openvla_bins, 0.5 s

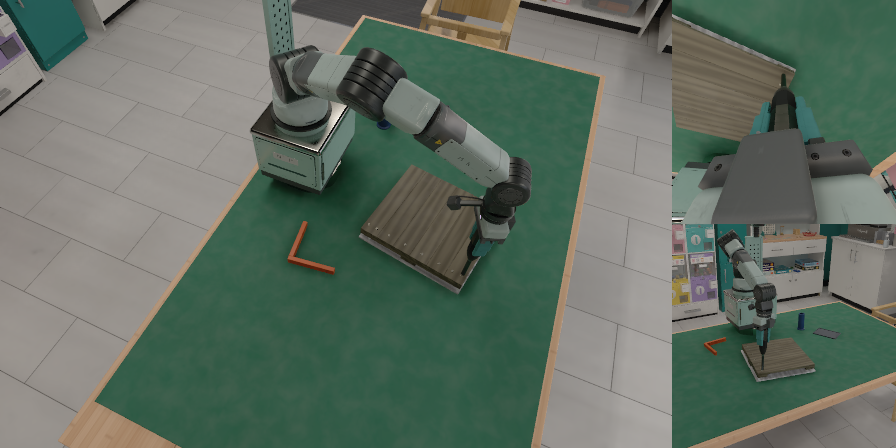R 330 46 1066, -3 57 82, -2 82 -57, 34. Camera 1108, 0 -56 -83

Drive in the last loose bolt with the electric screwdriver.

128 129 129 128 128 128 66
